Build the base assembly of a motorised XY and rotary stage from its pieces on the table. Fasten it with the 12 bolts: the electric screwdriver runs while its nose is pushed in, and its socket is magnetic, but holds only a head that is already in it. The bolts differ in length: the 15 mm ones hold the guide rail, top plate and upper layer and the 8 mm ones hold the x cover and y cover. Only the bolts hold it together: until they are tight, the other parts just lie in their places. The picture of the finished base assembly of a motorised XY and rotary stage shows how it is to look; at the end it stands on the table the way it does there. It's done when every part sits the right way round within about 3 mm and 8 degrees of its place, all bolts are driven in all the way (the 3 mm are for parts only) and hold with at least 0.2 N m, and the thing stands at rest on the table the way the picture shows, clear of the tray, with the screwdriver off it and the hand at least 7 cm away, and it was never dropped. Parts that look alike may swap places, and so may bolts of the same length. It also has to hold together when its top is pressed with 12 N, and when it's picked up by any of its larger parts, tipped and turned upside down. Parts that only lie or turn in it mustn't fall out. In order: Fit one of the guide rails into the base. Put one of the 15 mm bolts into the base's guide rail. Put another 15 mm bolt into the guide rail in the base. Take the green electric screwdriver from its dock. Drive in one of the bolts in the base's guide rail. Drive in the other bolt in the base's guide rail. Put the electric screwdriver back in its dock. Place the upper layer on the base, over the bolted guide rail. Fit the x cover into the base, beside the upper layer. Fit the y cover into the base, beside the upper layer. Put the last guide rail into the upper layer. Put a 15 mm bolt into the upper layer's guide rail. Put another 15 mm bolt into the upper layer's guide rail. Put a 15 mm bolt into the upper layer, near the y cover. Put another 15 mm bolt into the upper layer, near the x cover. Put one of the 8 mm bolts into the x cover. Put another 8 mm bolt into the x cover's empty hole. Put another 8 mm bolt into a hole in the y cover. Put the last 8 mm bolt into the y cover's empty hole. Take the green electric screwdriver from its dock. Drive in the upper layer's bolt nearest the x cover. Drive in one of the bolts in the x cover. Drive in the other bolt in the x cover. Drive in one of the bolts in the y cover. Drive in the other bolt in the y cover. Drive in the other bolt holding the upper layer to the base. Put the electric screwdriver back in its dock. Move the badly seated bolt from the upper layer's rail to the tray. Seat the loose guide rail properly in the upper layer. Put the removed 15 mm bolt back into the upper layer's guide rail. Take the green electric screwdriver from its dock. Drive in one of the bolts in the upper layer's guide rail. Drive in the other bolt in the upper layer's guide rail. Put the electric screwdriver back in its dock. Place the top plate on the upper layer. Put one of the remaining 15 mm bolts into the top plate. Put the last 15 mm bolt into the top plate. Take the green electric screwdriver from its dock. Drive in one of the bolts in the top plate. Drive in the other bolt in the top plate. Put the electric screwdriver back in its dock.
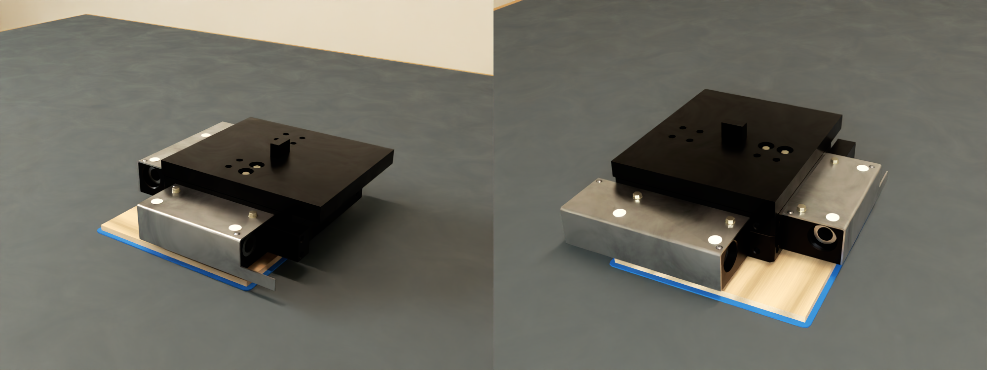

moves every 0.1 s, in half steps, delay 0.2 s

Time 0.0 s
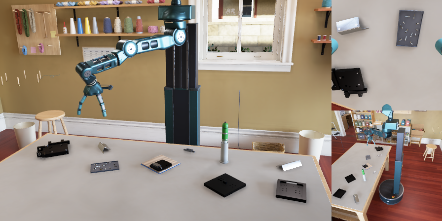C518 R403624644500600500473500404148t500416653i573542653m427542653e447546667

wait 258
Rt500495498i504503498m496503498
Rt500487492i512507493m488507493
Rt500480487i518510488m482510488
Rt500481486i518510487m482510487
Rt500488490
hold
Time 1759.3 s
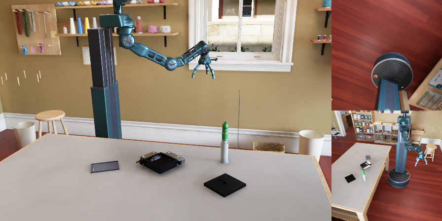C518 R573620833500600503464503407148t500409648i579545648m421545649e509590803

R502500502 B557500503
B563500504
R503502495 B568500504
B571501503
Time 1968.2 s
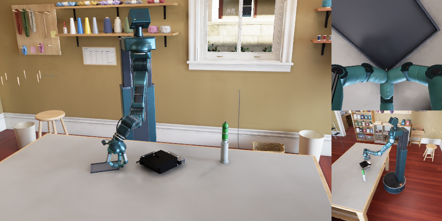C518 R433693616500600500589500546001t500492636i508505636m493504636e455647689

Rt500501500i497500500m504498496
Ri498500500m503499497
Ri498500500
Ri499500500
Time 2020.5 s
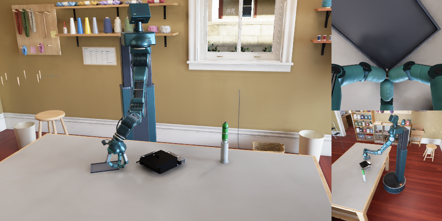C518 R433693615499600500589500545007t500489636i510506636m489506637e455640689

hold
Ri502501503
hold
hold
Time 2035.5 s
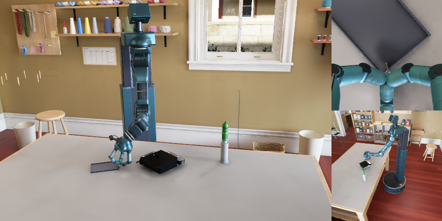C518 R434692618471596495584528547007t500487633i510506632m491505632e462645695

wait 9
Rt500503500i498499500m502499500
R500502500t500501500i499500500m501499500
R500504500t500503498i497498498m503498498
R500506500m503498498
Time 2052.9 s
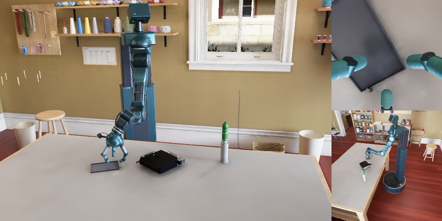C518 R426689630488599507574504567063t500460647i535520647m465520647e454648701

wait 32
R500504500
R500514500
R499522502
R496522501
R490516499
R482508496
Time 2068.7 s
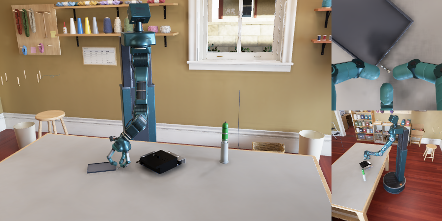C518 R434693619482598494594519529021t500481636i516509636m484509636e461643693

Rt500500502i503502502m498501502
hold
hold
hold
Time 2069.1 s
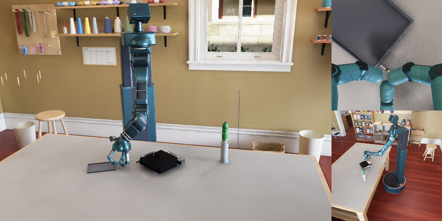C518 R434693618482598494594519529011t500484635i511506634m489506633e461643693

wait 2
Rt500505500i497498500m503498500
R500504500t500502499i498499499m502499499
R500510500t500504497i495497497m505497497
R500514500t500503497i495497497m504497497
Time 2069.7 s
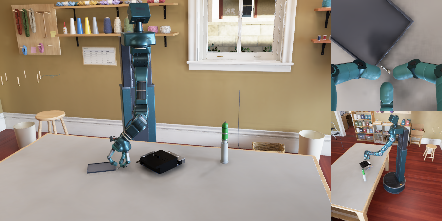C518 R434693619482598494594519530018t500483637i516509637m485509636e461643693

R500514500t500503499i496498498
R500512500
R500510500m501499500
Rt500501500i499499500m501499500
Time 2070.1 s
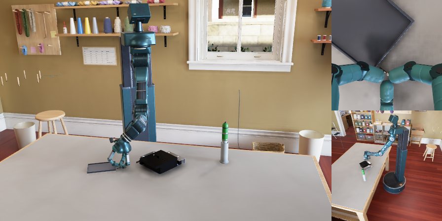C518 R434695619482598494594519529007t500487634i510506634m490506634e461643693

hold
Rt500498502i502501503m497502503
Rt500498502m497502503
hold
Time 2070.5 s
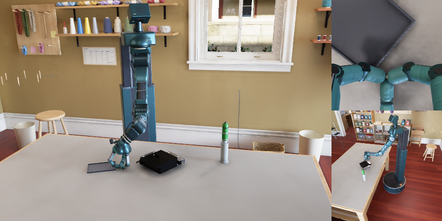C518 R434696619482598494594519530005t500488635i509505634m491505634e461643693

R500502500
hold
R500504500
hold
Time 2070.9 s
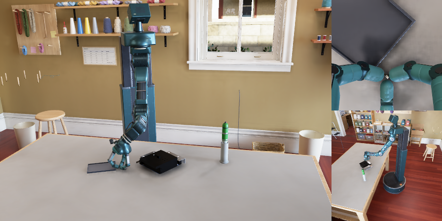C518 R434697619482598494594519530010t500486636i511507636m488507636e461643693

R500502500
R500504500t500501500
Rt500505500i496498500m504498500
hold
R500502500t500504500i496498500m504498500
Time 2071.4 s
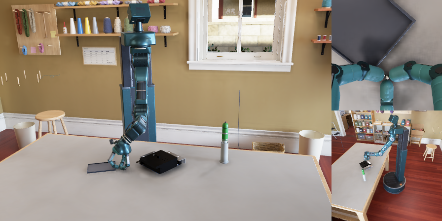C518 R434697619482598494594519529009t500487636i511507636m488507636e461643693

Rt500503501i496497500
Rt500503501i500500499m499500500
Rt500501501i499499499m501500500
Rt500500499i496498497m503498498
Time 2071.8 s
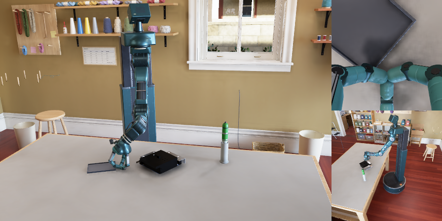C518 R434697618481598494594520529001t500493636i508505638m491505637e461643693

R500504500t500501498i494496496m506497496
hold
hold
hold
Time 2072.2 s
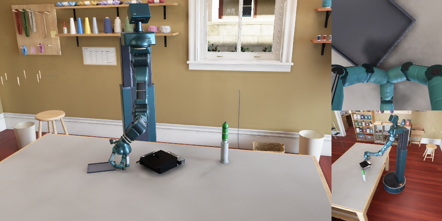C518 R434697618482598494594519530001t500493635i508505637m492505636e461643693

hold
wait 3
R500500500
R498496499
R498492499t500502500
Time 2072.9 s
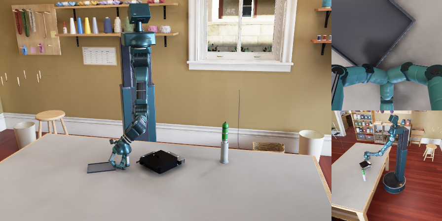C518 R434697618482598494594519530001t500493634i508504637m492505636e461643693

R500488500
R500490500
hold
hold
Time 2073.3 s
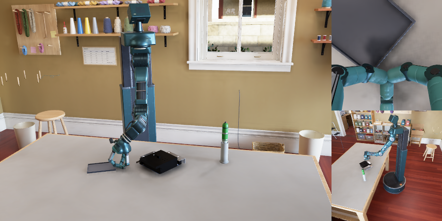C518 R434695618482598494594519529000t500493635i508504637m492505637e461643693

hold
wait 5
R500496500
R497480501500502500500
R490464503499506497500m505497497
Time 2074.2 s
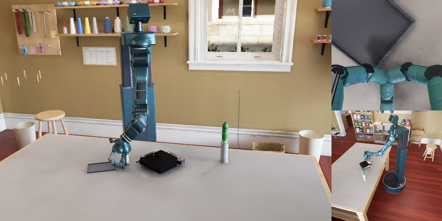C518 R434695618482598494594519530000t500493635i508504637m492505637e461643693

R475464504499516491500
R459476507499526485500
R448488509498534482500t500502498
R444492510498536482500
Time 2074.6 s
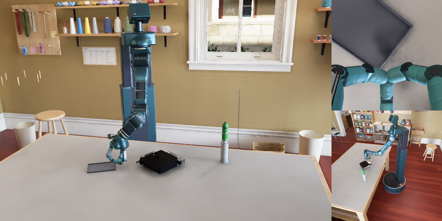C518 R431689619485599494596516522000t500493635i508504637m492505637e459642692

R444494508498536482500
R446494509498536482500t500502499
R447494511498536482500
R445494511498536482500
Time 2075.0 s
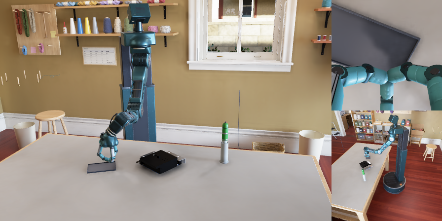C518 R420687621497600495600503497000t500493635i508504637m492505637e452639688

R445494511498534482500
R445494512498534480500
R447494513496536482500
R447494511498536482500
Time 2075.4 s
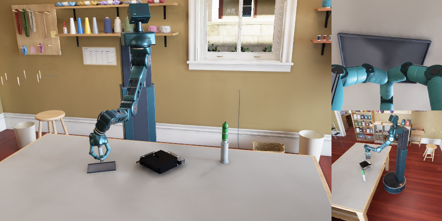C518 R409686623508599493596490472000t500493635i508504637m492505637e443634685

R450498510498534482500
R454502509497530484500
R470518508498520489500
R484528503499510496500
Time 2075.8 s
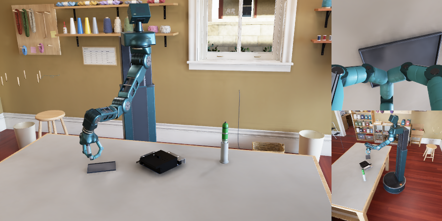C518 R399686625519597487584477450000t500493635i508504637m492505637e433628683

R496522501
hold
R500502500500500500500m504497496
Rm504497496
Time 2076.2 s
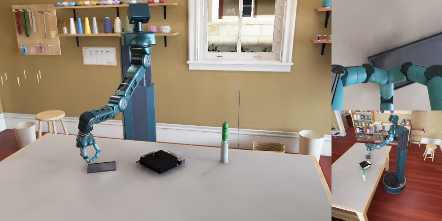C518 R396690626521597485579474445000t500493635i508504637m492505637e428626683

R500500500m504497496
Rm504497496
Rm504497496
Rm504497496
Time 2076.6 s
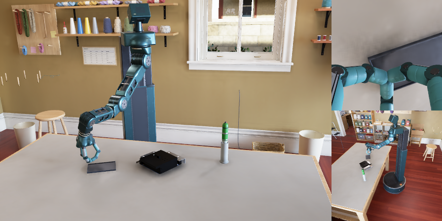C518 R396690626521597485579474445000t500493635i508504637m492505637e428625683

Rm504496496
Rm504496496
Rm504496496
Rm504496496
Rm504496496
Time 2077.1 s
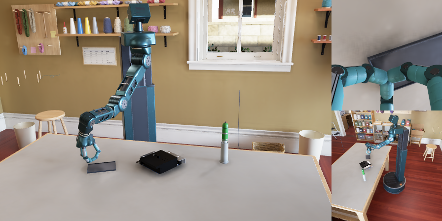C518 R396690626521597485579474445000t500493635i508504637m492505637e428625683

Rm504496496
Rm504496496
Rm504496496
R499508502i495496496m504496497
R497516503i495496496m504496497
R497520503i495496496m504496496
R495518502i495496496m504496496
R497514503i496496496m504496496
R497510503i496496496m504496496
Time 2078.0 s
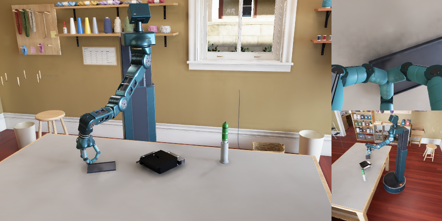C518 R395692626521597485579474445000t500493635i507504637m492505637e428625683

R497506503i496496496m504496496
R495502502i496496496m504496496
R494502504i496496496m504496496
R494500504i496496496m504496496
